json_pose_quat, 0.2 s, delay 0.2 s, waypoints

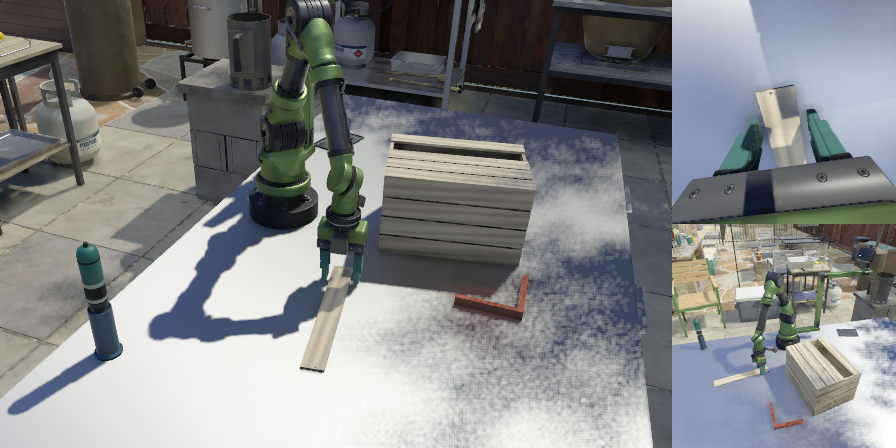R 227 -216 17, 0 0 -100, 99 16 0, 56. Camera 542 -1176 745, -28 81 -51, 94 34 3
{"arm": {"position": [0.227, -0.216, 0.017], "rotation": [0.003, 0.649, 0.761, 0.000], "gripper": 0.056}}

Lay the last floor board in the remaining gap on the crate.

{"arm": {"position": [0.227, -0.217, 0.015], "rotation": [0.001, 0.649, 0.761, -0.003]}}
